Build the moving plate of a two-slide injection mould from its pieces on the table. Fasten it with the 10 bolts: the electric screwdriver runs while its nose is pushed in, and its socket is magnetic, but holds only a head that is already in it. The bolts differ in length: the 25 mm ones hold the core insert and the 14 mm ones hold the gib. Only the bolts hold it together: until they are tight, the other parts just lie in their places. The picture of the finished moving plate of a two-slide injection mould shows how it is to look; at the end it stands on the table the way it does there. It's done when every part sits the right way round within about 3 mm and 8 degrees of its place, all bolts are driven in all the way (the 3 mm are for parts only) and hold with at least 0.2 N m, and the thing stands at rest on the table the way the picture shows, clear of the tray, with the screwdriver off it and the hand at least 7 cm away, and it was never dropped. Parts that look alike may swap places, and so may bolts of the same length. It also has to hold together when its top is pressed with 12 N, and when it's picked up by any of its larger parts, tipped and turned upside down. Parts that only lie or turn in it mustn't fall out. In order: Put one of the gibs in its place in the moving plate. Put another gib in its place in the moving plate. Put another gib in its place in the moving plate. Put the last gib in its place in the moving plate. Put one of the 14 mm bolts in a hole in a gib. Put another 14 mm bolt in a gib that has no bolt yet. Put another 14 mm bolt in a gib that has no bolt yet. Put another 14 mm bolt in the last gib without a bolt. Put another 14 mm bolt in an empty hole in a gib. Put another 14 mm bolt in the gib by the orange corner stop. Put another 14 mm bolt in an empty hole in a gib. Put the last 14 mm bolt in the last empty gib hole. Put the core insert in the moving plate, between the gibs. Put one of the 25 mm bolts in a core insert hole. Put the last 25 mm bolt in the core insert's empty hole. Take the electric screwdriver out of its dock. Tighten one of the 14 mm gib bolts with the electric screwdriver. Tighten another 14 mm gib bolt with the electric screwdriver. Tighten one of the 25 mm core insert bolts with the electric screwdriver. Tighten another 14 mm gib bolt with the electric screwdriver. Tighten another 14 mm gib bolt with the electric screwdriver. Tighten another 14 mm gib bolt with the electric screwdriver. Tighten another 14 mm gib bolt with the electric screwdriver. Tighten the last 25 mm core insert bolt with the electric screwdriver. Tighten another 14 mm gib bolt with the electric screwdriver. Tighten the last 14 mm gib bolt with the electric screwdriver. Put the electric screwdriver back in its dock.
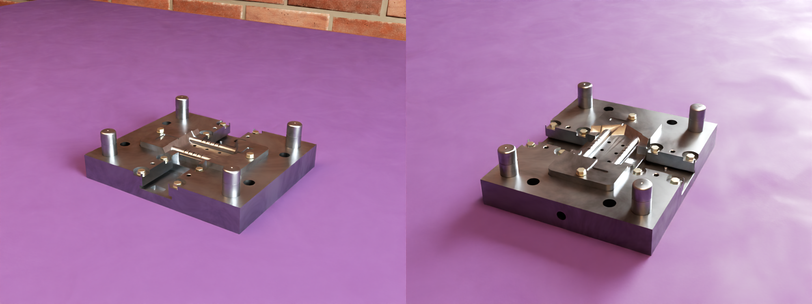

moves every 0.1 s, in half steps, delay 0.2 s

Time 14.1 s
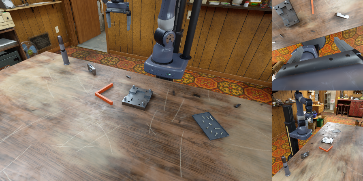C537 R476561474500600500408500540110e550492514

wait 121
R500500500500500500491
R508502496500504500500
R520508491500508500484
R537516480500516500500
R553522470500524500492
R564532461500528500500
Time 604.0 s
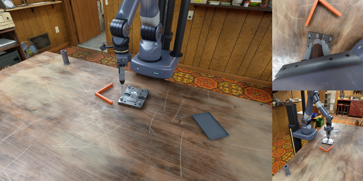C537 R484604416500600499485501599029e510481466

R500506502
hold
hold
hold
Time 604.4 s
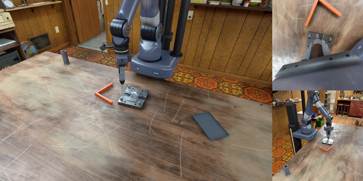C537 R484604416500600499485501599029e510481465

hold
hold
hold
hold
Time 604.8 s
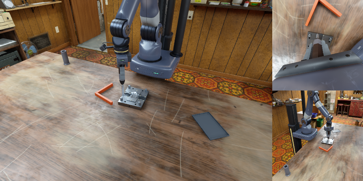C537 R484604416500600499484501599029e510481465

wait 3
R500504504
R500500504
R500496504
R500490504
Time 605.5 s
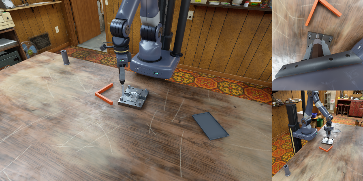C537 R484604416500600499485501599029e510481465

R498478504
R496464506
R490456510
R485452517
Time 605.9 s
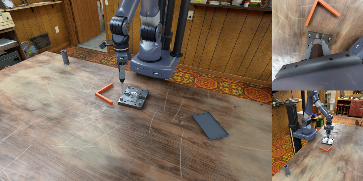C537 R484601417500600499485501599029e511481467

R471454529
R454462542
R438472555
R429482563
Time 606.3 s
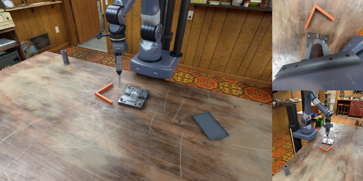C537 R479591421500600499485501599029e514478475

R423486570
R421486570
R423486570
R423488570
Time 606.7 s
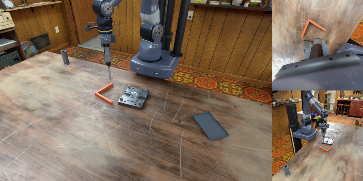C537 R463587435500600499485501599029e513478481

R423490570
R423490568
R423490570
R423490570
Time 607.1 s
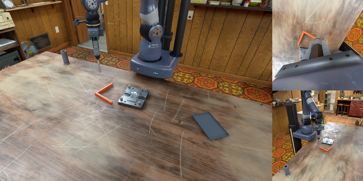C537 R446585450500600499485501599029e508478483

R421490572
R421488572
R425488572
R423488572
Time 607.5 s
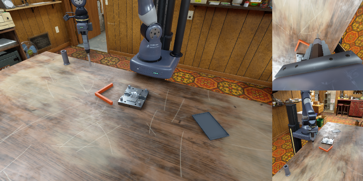C537 R429583465500600499485501599029e500480484

R425490570
R425490570
R425488568
R425484568
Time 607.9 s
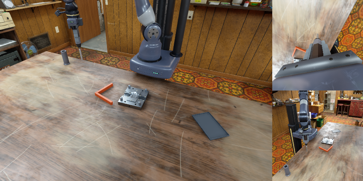C537 R412581480500600499485501599029e489483487

R425484568
R429486567
R429488565
R427488565
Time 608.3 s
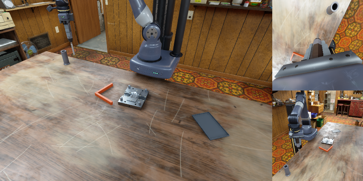C537 R396578494500600499485501599029e476490492

R431494561
R437500557
R446504549
R456504542
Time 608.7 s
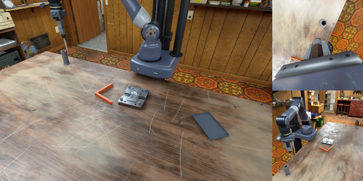C537 R380576508501600499485501599029e463499498

R467504532
R479506521
R490506510
R498504502
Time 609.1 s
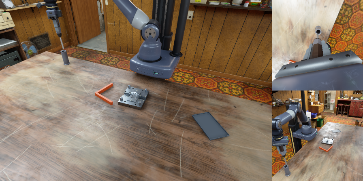C537 R370578517500600499485501599029e454510503

R502502500
hold
hold
hold
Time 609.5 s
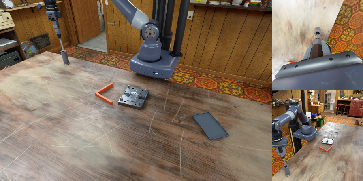C537 R370580517500600499485501599029e452512503

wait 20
R502498498
R502502498500500502500
R502508498
R504514498
R504524500502500500500
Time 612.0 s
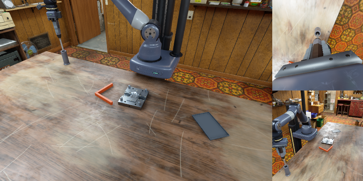C537 R369580517499600499485501599029e452512503

R504532500
R504540500
R502546500
R500550498
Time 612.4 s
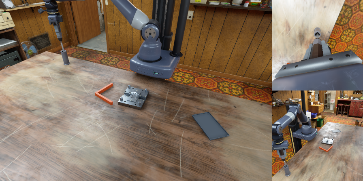C537 R370587517499600500485500599029e452512503

R500548498
R502540498
R502526500500500502500
R502514500
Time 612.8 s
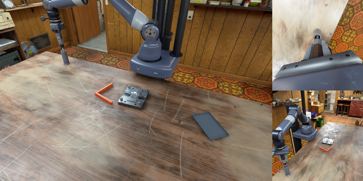C537 R369598517500600500485500599029e450515504

R502506500
hold
hold
hold
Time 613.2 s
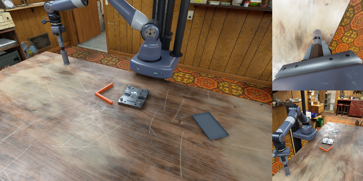C537 R370602517499600500485500599029e449516504

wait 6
R504500498
R504502500
R502504500
R502508500
R504510500
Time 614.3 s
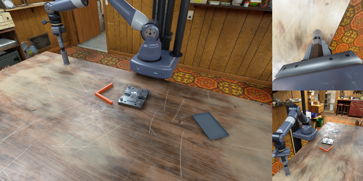C537 R370603517499600500485500599029e449516504

R504508500
R502506500
R502504498
R502504498500500500525
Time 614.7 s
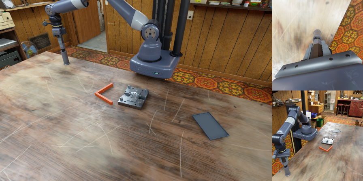C537 R370605517499600500485500599029e449517504

hold
hold
R502498500
hold
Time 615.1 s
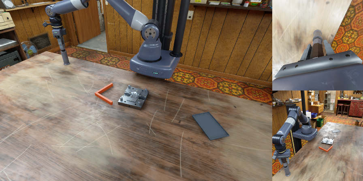C537 R370606517499600500485500599048e448517504

hold
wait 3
R502494500
R502488500
R502478500
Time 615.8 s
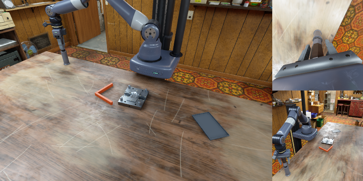C537 R370606517499600500485500599054e448517504

R502468498
R502458498
R502454500
R502450500
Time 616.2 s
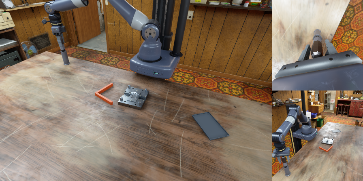C537 R370601517499600500485500599054e450516504

R502450500
R504450498
R502452498
R500456500
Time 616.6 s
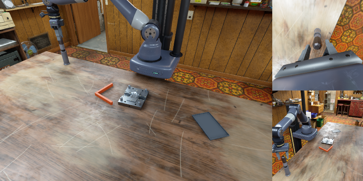C537 R370590517499600500485500599054e452513503

R500464500
R502474500
R502484498
R502492498
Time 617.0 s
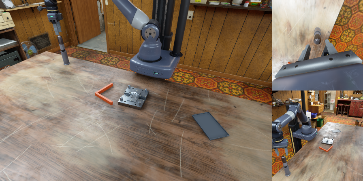C537 R370582517499600500485500599054e453511503

hold
R502498500
hold
hold
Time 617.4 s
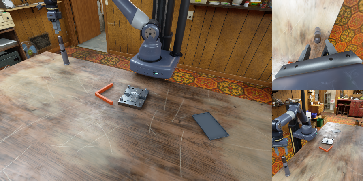C537 R370580517499600500485500599054e453511503

hold
hold
hold
hold
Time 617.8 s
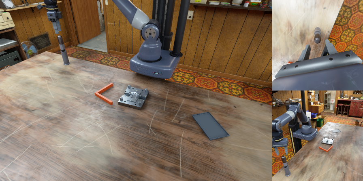C537 R370580517499600500485500599054e453511503

hold
hold
hold
hold
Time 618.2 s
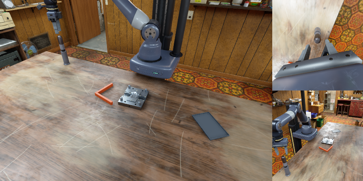C537 R370580517499600500485500599054e453511503

done
